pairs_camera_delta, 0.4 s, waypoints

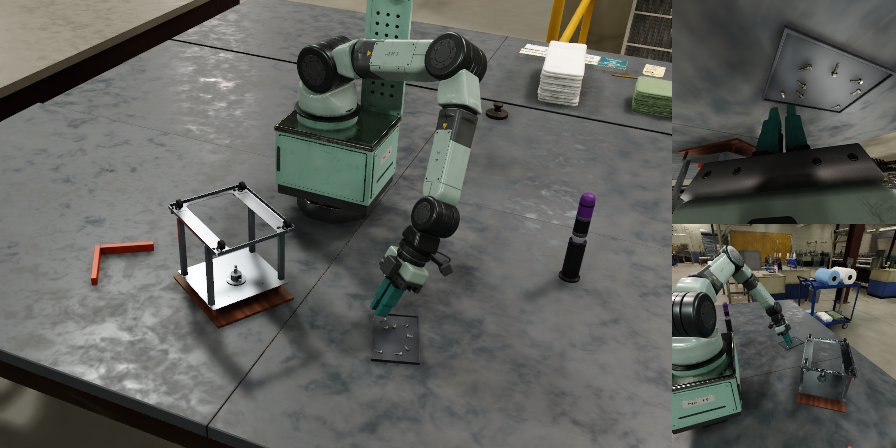R 92 173 1598, -47 83 29, 43 50 -75, 11. Camera 1026, 4 -85 -53

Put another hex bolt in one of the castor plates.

position x=+5 y=+7 z=+3 rotation rx=-1.3 ry=+1.2 rz=+1.8 grip=+1
